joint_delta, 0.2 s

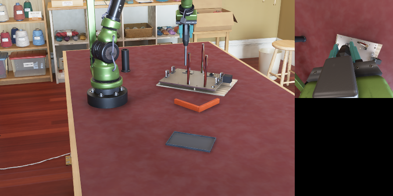R joints -26 17 -6 95 -138 -65 133, 414 231 211, 12 36 -92, 96 -29 1, 37. Camera -162 -1522 617, 20 91 -37, 98 -22 -1

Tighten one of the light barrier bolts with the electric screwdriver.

R498512498489499505508484
